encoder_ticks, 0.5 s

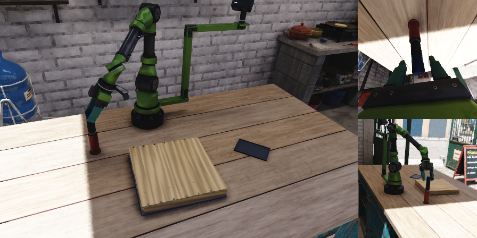R joints 45 -12 0 136 -48 45 58, 163 -280 188, -1 -52 -86, 100 -1 0, 60. Camera 1088 -319 751, -76 35 -55, 39 92 5
2562,1912,2044,3594,1507,2561,2710,60

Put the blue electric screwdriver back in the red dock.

2557,1822,2090,3559,1539,2711,2611,60
